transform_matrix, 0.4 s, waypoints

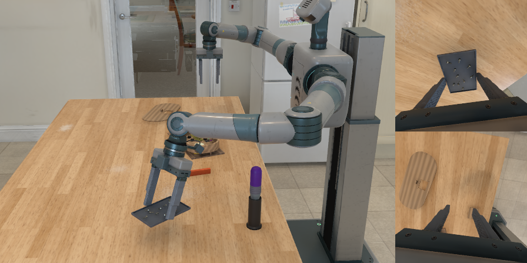R 454 -471 943, 0 0 -100, -100 0 0, 70. L 663 606 852, 28 24 -93, -65 76 0, 96. Base. Camera 583 1817 1562, -3 -93 -36, -100 3 -1
right matrix: 0.000 -1.000 0.003 0.454 -1.000 0.000 -0.001 -0.471 0.001 -0.003 -1.000 0.943; gripper: 0.070
left matrix: -0.710 -0.646 0.280 0.663 -0.601 0.763 0.237 0.606 -0.367 0.000 -0.930 0.852; gripper: 0.096
base: 0.000 0.000 0.000

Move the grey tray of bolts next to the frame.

right matrix: 0.000 -1.000 0.005 0.452 -1.000 0.000 0.005 -0.475 -0.005 -0.005 -1.000 0.941
left matrix: -0.709 -0.646 0.282 0.661 -0.599 0.763 0.241 0.602 -0.372 0.002 -0.928 0.859; gripper: 0.090
base: -0.039 -0.092 0.003
